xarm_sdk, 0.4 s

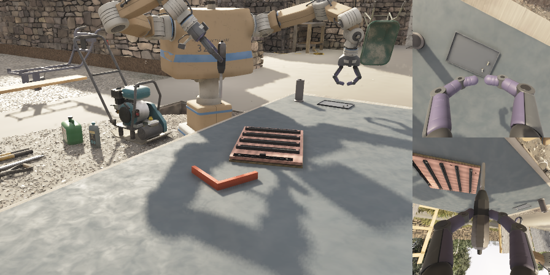R 446 -155 1028, 35 58 -74, -87 50 -2, 22, tips 0 -20 146, 0 19 145. L 387 513 863, -17 12 -98, 57 83 0, 10, tips 0 13 130, 0 -13 131. Base. Camera 1678 -753 1196, -87 38 -33, 40 91 0
right.set_servo_cartesian([446.4, -155.3, 1028.3, -178.2, 42.5, -118.9])
right.set_gripper_position(151)
right.move_thumb(0.0, -19.8, 146.1)
right.move_index(0.0, 19.3, 144.7)
left.set_servo_cartesian([386.8, 512.9, 862.8, 179.9, -11.9, 145.6])
left.set_gripper_position(65)
left.move_thumb(0.0, 13.5, 130.0)
left.move_index(0.0, -12.7, 130.5)
base.move(0.0, 0.0, 0.0)

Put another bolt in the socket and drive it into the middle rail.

right.set_servo_cartesian([446.5, -154.9, 1028.8, -178.3, 42.5, -118.9])
right.set_gripper_position(48)
right.move_thumb(0.0, 13.2, 129.1)
right.move_index(0.0, -24.7, 115.8)
left.set_servo_cartesian([387.0, 513.4, 862.4, 179.9, -11.8, 145.6])
left.set_gripper_position(62)
left.move_thumb(0.0, 13.1, 129.6)
left.move_index(0.0, -13.2, 131.2)
base.move(-2.1, 3.1, -1.6)
